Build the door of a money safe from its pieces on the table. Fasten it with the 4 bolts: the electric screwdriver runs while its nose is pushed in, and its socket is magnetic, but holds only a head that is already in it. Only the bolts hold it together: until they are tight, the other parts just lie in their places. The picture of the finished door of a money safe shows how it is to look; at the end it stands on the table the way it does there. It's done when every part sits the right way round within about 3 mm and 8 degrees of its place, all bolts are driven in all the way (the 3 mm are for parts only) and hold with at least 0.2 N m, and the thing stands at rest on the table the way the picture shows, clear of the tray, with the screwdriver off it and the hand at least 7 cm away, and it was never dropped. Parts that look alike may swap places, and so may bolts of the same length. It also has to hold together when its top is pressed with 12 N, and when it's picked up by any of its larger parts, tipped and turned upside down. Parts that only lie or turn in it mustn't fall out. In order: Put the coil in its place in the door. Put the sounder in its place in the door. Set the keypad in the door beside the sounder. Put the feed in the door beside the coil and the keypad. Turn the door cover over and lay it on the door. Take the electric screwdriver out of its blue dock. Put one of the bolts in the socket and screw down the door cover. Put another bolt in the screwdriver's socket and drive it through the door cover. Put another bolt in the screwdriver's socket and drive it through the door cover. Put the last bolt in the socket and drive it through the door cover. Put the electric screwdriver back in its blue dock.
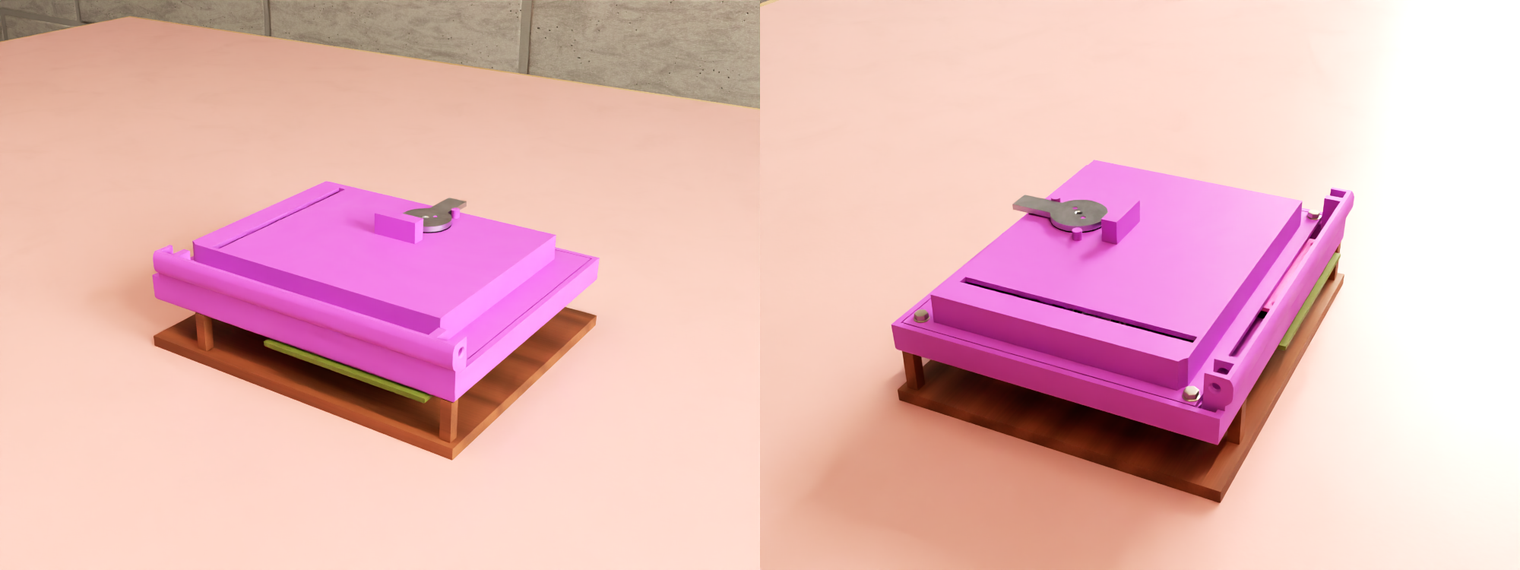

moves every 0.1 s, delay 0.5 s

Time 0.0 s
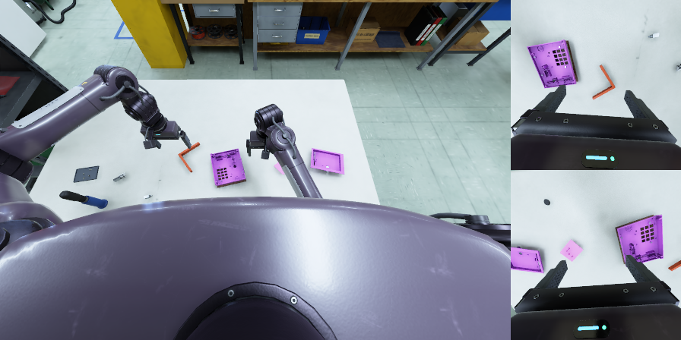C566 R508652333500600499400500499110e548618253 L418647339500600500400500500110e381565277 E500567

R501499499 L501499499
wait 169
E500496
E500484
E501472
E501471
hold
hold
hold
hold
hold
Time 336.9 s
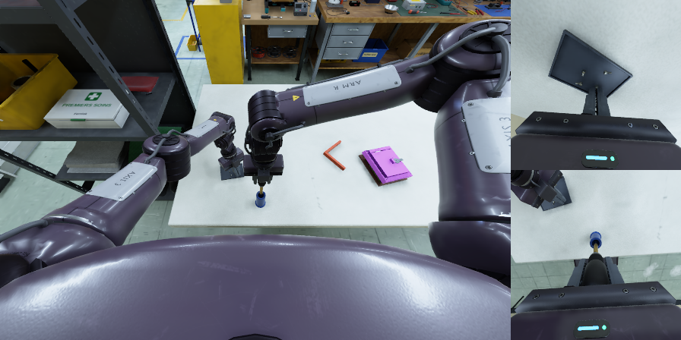C560 R504630314500600500600500502035e572533309 L478684349519595475579500562002e448580304 E500560

hold
hold
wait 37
R500498499
R500493499 L499496495
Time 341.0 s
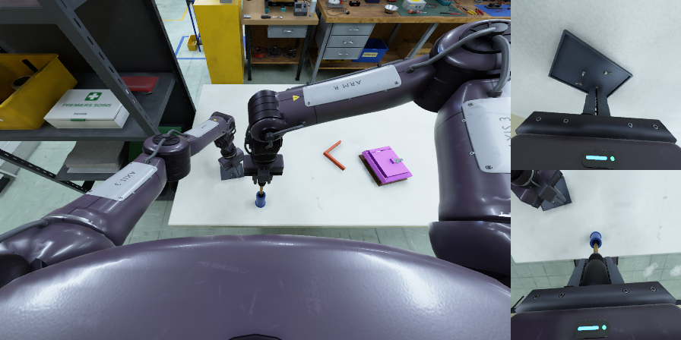C560 R504630314500600500600500502035e572533309 L478684349519595475579500562002e448580304 E500560

R500487499e501490498 L499493495
R500480499e500481495 L499487496
R500476498e500476493 L499481497
R499478498 L499478497
R499483498 L499479497e486488504
R500491499 L500484497
L500490497
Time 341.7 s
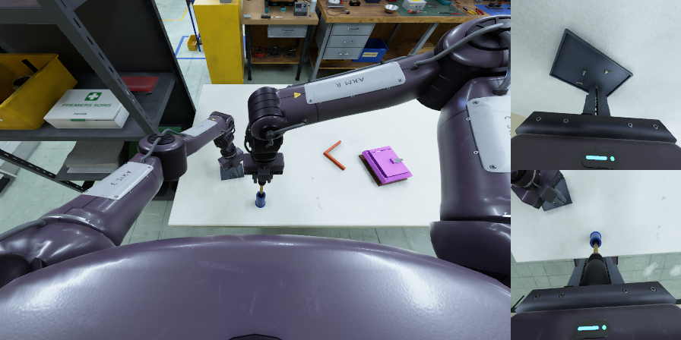C560 R504626314500600500600500502035e572528307 L477682348519595475579500562002e442579305 E500560

hold
hold
hold
hold
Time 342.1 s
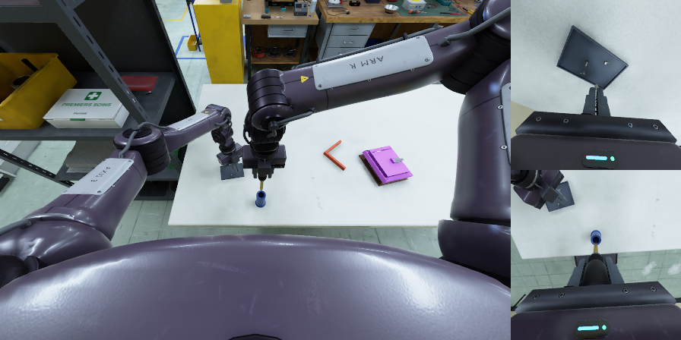C560 R504617314500600500600500502035e573522306 L477673349519595476579500562002e434574307 E500560

hold
hold
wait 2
B501498500
B502492500
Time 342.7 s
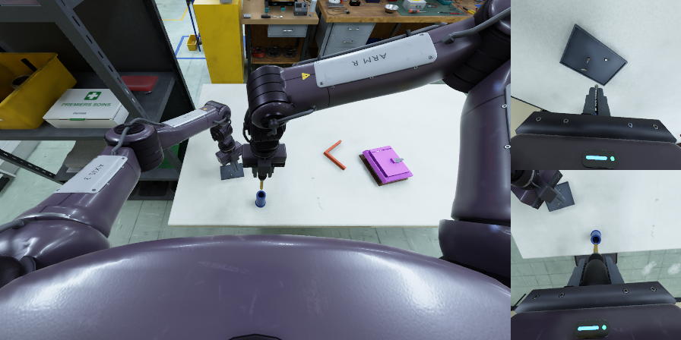C560 R504617314500600500600500502035e573522306 L477672348519595475579500562002e433574306 E500560

B504484501
B506476501
B508469500
B510462500
B511456501
B513450502
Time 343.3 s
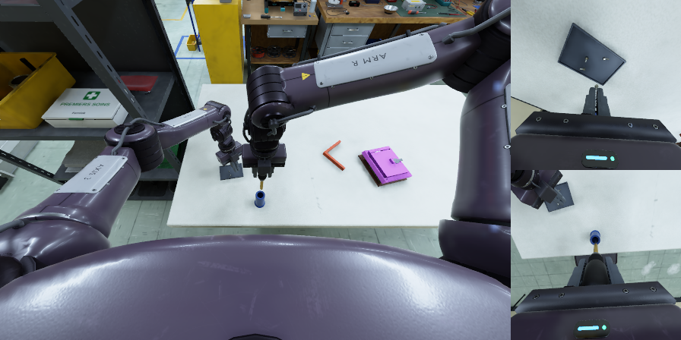C560 R505617314501600500600499502035e574522306 L478672349519595475579500562002e435574307 E500560

B514445502
B515442502
B516439501
B517436501
